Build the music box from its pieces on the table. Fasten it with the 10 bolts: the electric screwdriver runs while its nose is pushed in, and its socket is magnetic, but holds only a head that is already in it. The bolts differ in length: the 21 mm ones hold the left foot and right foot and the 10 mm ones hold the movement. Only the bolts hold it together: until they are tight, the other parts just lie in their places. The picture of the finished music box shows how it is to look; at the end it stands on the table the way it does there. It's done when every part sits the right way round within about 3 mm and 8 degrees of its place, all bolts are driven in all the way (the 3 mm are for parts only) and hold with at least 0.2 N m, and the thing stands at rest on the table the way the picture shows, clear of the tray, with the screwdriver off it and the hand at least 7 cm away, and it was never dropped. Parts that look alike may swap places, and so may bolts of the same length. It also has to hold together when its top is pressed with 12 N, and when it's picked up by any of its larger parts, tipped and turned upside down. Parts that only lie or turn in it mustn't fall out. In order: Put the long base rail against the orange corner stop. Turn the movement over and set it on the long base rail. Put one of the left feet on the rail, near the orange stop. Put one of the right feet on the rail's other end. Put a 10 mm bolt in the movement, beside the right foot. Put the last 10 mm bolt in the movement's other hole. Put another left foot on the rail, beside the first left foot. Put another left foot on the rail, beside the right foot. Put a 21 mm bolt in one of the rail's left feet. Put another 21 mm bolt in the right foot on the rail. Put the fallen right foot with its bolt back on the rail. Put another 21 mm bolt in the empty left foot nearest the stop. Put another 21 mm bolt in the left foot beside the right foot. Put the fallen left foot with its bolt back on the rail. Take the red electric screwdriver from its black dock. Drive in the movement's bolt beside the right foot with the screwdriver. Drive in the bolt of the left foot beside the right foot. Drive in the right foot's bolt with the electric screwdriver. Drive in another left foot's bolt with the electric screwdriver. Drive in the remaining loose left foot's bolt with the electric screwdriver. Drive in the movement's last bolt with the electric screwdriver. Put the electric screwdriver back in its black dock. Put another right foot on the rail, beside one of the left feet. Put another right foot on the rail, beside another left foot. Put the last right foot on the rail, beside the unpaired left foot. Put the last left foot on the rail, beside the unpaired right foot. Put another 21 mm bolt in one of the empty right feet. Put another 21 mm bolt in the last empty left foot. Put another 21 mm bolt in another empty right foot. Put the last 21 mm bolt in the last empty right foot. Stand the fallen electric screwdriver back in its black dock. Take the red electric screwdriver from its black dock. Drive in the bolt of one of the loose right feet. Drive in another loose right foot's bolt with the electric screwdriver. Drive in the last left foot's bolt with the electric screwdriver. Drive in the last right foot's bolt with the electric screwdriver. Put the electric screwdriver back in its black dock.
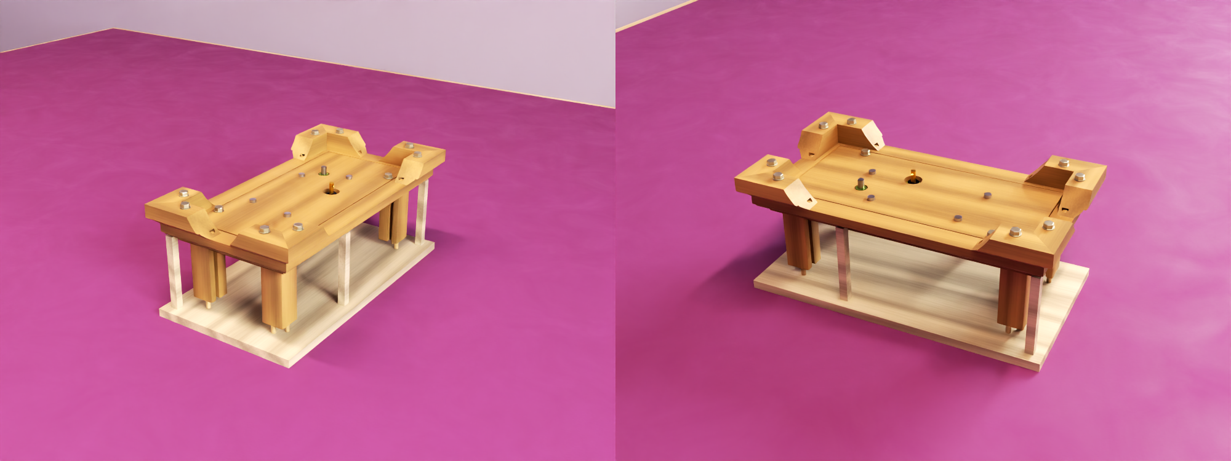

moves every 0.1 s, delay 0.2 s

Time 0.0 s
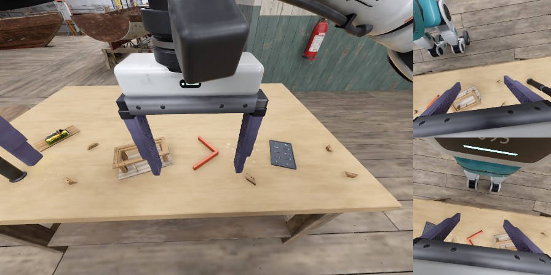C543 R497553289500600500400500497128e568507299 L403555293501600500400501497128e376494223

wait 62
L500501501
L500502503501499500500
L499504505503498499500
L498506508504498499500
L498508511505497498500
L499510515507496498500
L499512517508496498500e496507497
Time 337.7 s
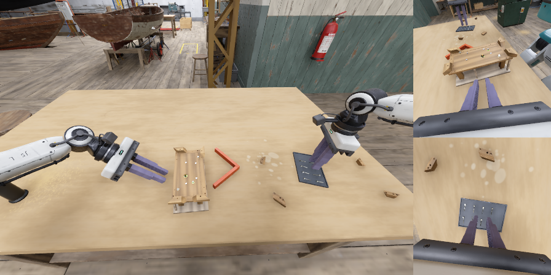C543 R600614331499600500527500596026e622527262 L460612318577564496493501400020e371553258

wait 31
R500500500500500500486
hold
hold
hold
hold
hold
hold
R500502500
R501504500
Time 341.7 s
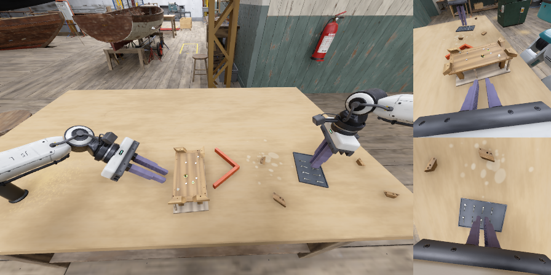C543 R600614331499600500527500596012e622527262 L460612318577564496493501400020e371553258

R501506500
R500507500
R500507500
R501507500
R500507500
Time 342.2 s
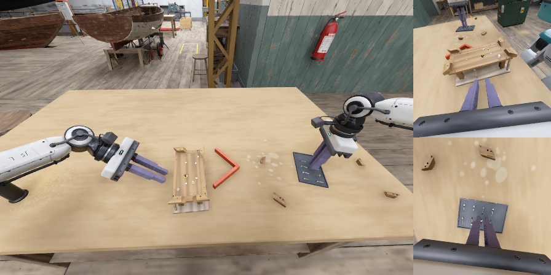C543 R600617331499600500527500596012e622528263 L460612318577564496493501400020e371553258

R500506500
R500504500
R500503500
R500502500
hold
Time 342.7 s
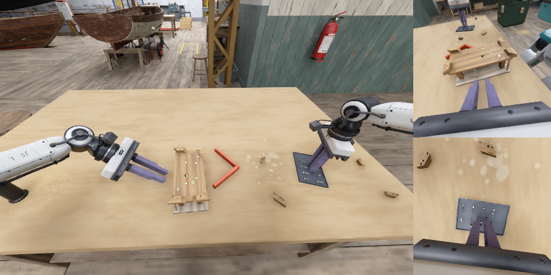C543 R600620331499600500527500596012e622529263 L460612318577564496493501400020e371553258

R500502500
R500502500500500500489
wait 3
R500502499
hold
hold
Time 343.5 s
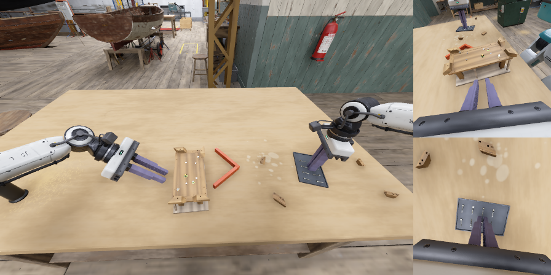C543 R600620331500600500527500596006e622529263 L460612318577564496493501400020e371553258

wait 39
R500501499
R500500499
R500496499
R500489500
R496482501500500501500
R487477501500499504500
R476476501499498507500
R464476502499498511500
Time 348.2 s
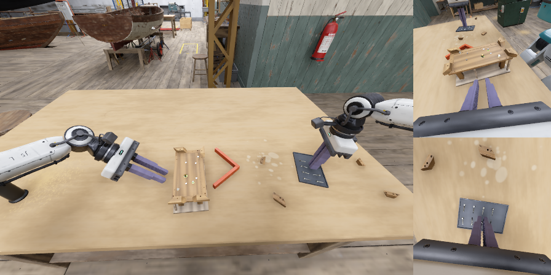C543 R599614331498600500527500596006e622527262 L460612318577564496493501400020e371553258

R454479502500497515500
R450481502500497517500
R449483503500497517500
R447484503500497517500
R446485502501497518500e495502507
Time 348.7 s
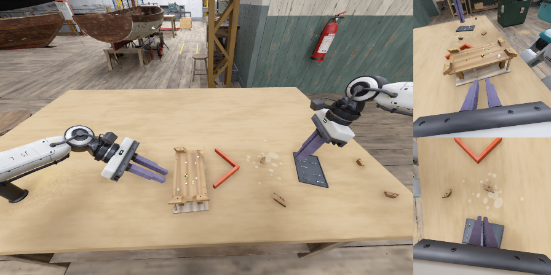C543 R577602332474597499521506598006e621527264 L460612318577564496493501400020e371553258

R447485502501497518500 Le500498500
R447485502501497518500
R446487503502497518500
R446491503502497518500
R446490503502498518500
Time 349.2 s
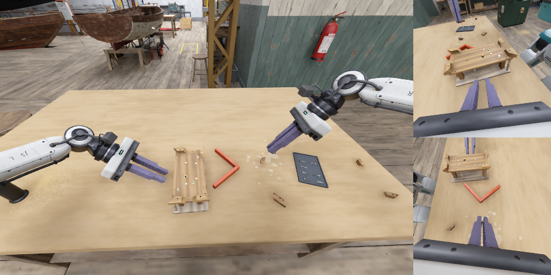C543 R548594334444583498512510599006e618529269 L460613318577564495493501400020e371553258

R447490503502498518500
R446492502502498519500
R446493503502498519500
R447494503503498518500
R447494503503499518500
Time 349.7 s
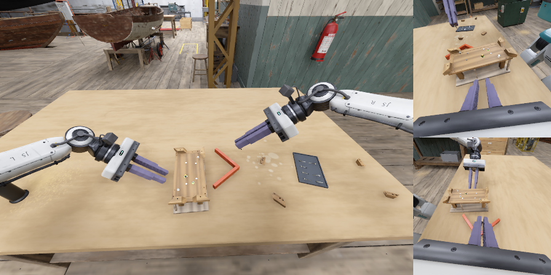C543 R518590336420560498504509599006e612539277 L460613318577564496493501400020e371553258

R447495503503499518500e480528513
R448497503503499518500
R448499503503499518500
R452502503503500517500
R461504502502500514500
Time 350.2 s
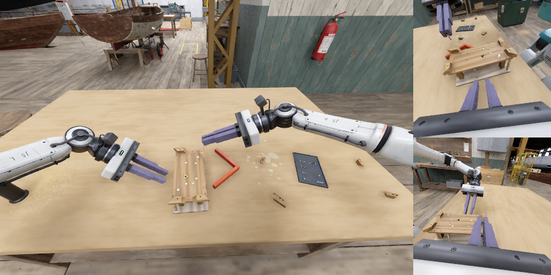C543 R489587338405530497498504600006e599556284 L460613318577564496493501400020e371553258

R472507502501500511500
R483510501501501506500
R492510501501501503500
R498508501
R500505500e499499501
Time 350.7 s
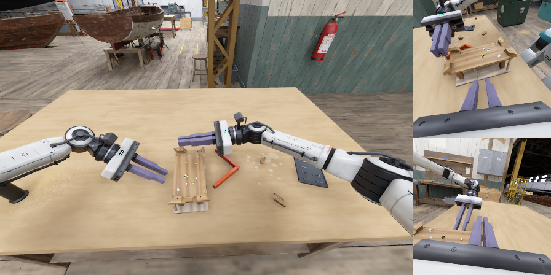C543 R472591339401510498498501600006e587569285 L460613318577564496493501400020e371553258

hold
hold
R500501500
hold
hold
hold
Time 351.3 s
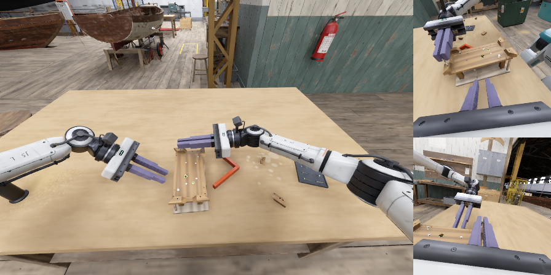C543 R472593339401510498498500600006e587569285 L460613318577564496493501400020e371553258

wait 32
R500501500501500500500
R500502501
R500502501501500500500
R500502500501500500500
R500502500
R500502500
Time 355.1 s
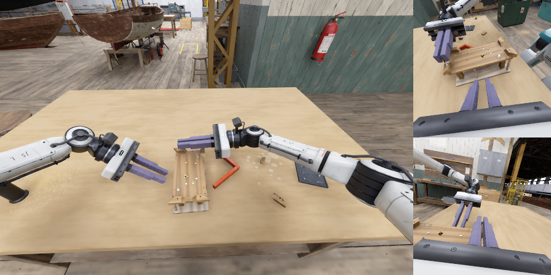C543 R472593339401510498498498600006e587570285 L460613318577564496493501400020e371553258

R500502500
R500503500
R500504500
hold
hold
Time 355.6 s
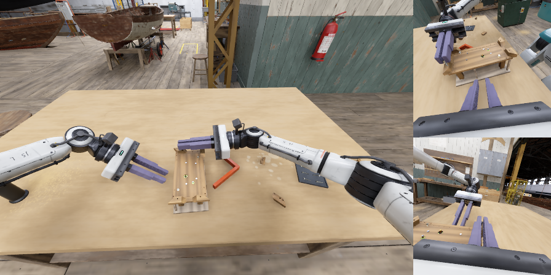C543 R472595339401510498498499600006e586570285 L460613318577564496493501400020e371553258

R499500500
hold
hold
hold
R500500500
R500502500
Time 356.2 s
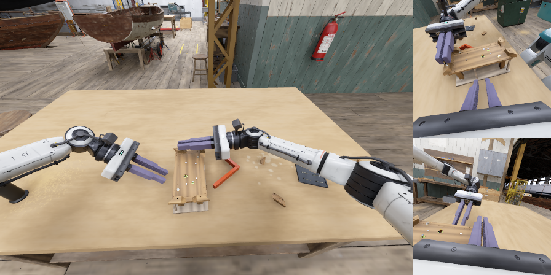C543 R472595339401510498498498600006e586570285 L460613318577564496493501400020e371553258

R500503500500500500509
R500504499
R500504500
R500504500
R500503500
R500502500
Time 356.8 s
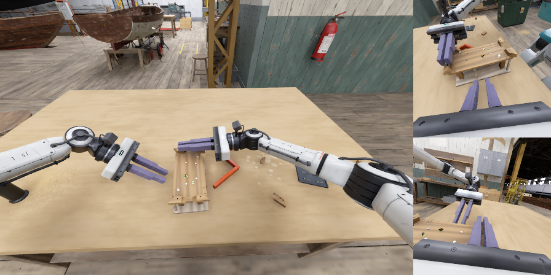C543 R472597339401510498498498600007e586571285 L460613318577564496493501400020e371553258

R500502501
R499502500
hold
hold
hold
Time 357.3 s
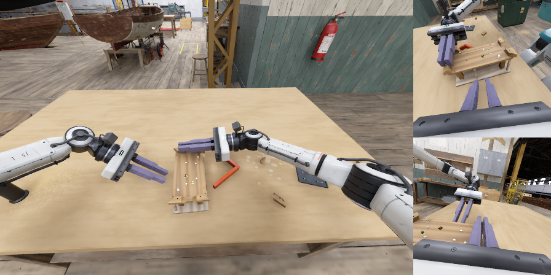C543 R472597339400510498498498600007e585572285 L460613318577564496493501400020e371553258

hold
R500502500500500500514
R500502500500500500504
hold
hold
hold
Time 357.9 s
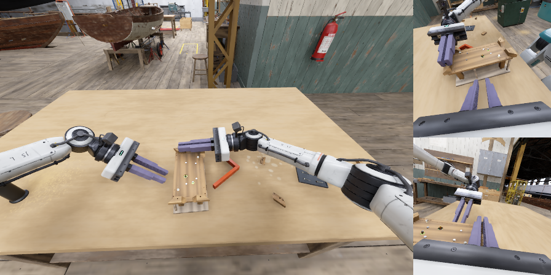C543 R472597339400509498498498600007e585572285 L460613318577564496493501400020e371553258

hold
hold
hold
hold
hold
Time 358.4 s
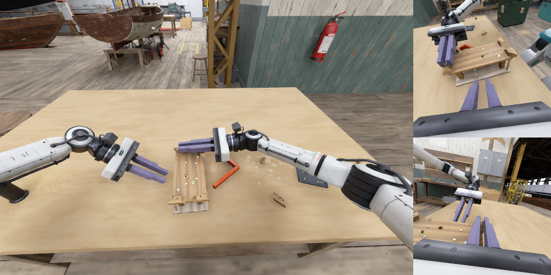C543 R472598339400510498498498600011e585572285 L460613318577564496493501400020e371553258

hold
hold
hold
hold
hold
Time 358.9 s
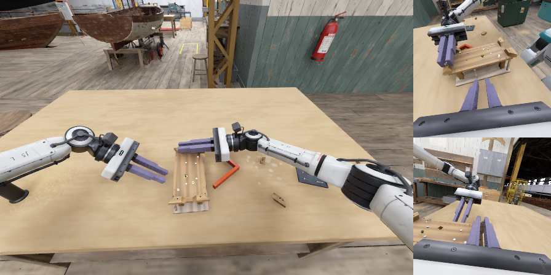C543 R472598339400510498498498600011e585572285 L460613318577564496493501400020e371553258

hold
hold
hold
hold
hold
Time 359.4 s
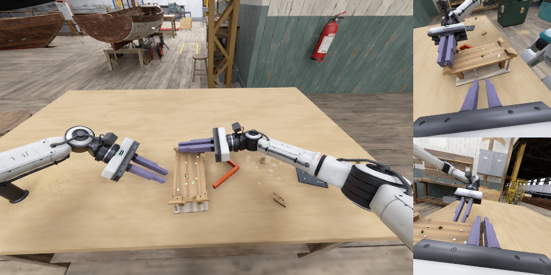C543 R472598339400509498498498600011e585572285 L460613318577564496493501400020e371553258

hold
hold
hold
hold
hold
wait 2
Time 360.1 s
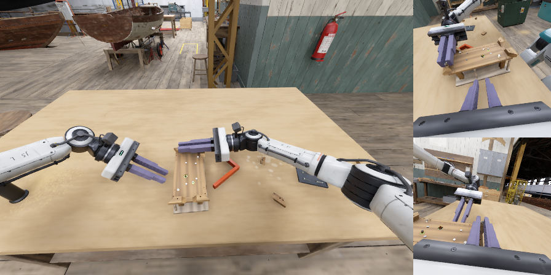C543 R472598339400509498498498600011e585572285 L460613318577564496493501400020e371553258

hold
hold
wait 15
R500499500
R500497500
R502492499500500499500
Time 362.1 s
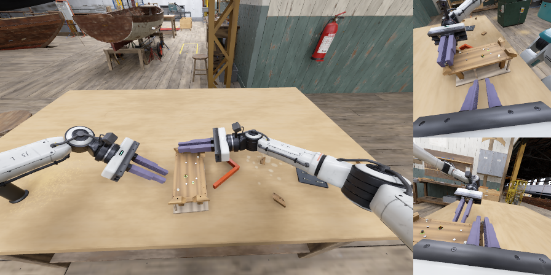C543 R472598339400510498498498600011e585572285 L460613318577564496493501400020e371553258

R504488499500500498516
R513488498499499495500
R524492496497499492500
R536499494496499488500
R545506492496499485500
